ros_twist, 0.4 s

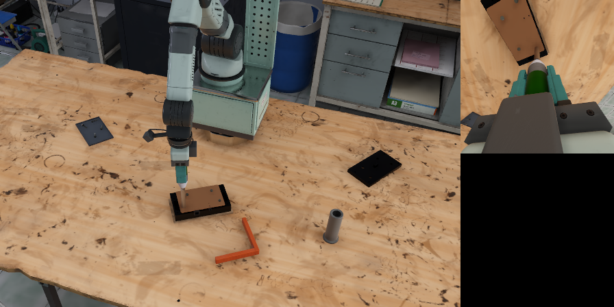R 461 1 182, 0 0 -100, 94 35 0, 33. Camera 1398 423 1161, -72 -21 -66, -30 95 3

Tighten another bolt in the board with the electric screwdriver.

twist: {linear: {x: -0.001, y: 0.000, z: -0.001}, angular: {x: 0.00, y: 0.00, z: 0.00}}
gripper: {position: 0.000}
